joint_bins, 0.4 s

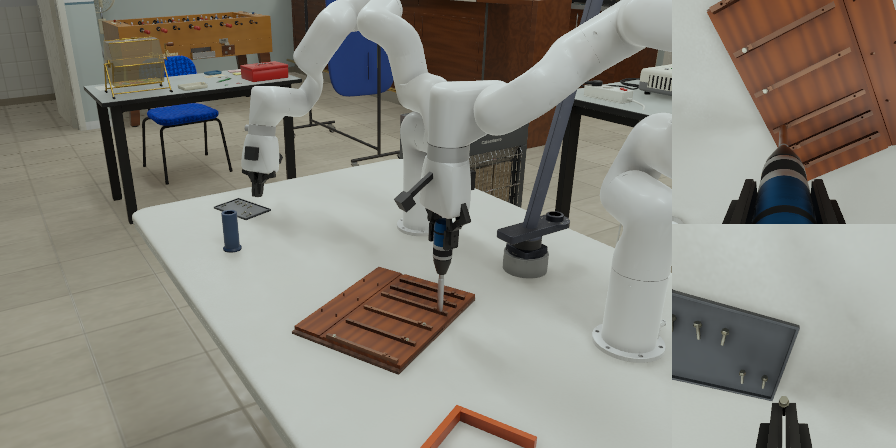R joints -3 15 -46 130 38 42 68, 395 -648 83, 21 12 -97, -57 82 -2, 2. L joints 26 -23 18 145 8 57 38, 306 81 193, 1 -1 -100, 0 -100 1, 37. Camera 1018 978 688, -44 -81 -39, -88 48 -3

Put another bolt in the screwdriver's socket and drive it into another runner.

139 93 131 131 82 152 89 0 128 128 128 128 128 128 128 79
